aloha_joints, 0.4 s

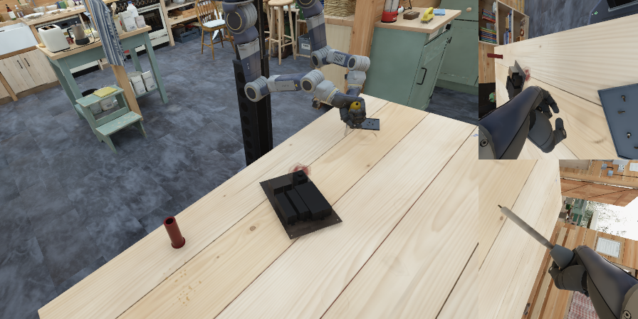R joints -19 12 16 94 1 -40 -77, 612 -183 983, 71 -50 -50, 57 82 -2, 0, tips 36 65 101, 20 36 72, 5 34 71, -9 30 66, -21 29 65. L joints 23 18 -48 86 31 -75 -106, 474 59 848, 57 9 -82, 40 84 37, 3, tips 18 -34 106, 18 -60 108, 6 -44 74, -10 -40 66, -21 -39 59. Torso joints 677. Base. Camera 1006 -996 1562, -63 46 -62, 66 74 -12
[0.410, 0.306, -0.834, 1.501, 0.548, -1.316, -1.852, 0.03, 0.018, -0.034, 0.106, 0.018, -0.060, 0.108, 0.006, -0.044, 0.074, -0.010, -0.040, 0.066, -0.021, -0.039, 0.059, -0.337, 0.217, 0.277, 1.644, 0.018, -0.697, -1.338, 0.00, 0.036, 0.065, 0.101, 0.020, 0.036, 0.072, 0.005, 0.034, 0.071, -0.009, 0.030, 0.066, -0.021, 0.029, 0.065, 0.677, 0.000, 0.000, 0.000]

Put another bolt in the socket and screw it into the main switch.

[0.424, 0.459, -0.795, 1.306, 0.772, -1.552, -2.008, 0.03, 0.018, -0.034, 0.107, 0.018, -0.060, 0.108, 0.007, -0.044, 0.074, -0.010, -0.040, 0.067, -0.022, -0.039, 0.060, -0.370, 0.072, 0.334, 1.698, -0.417, -0.540, -1.001, 0.00, 0.034, 0.070, 0.099, 0.020, 0.042, 0.052, 0.005, 0.043, 0.058, -0.010, 0.043, 0.057, -0.022, 0.039, 0.046, 0.677, 0.000, 0.000, 0.000]
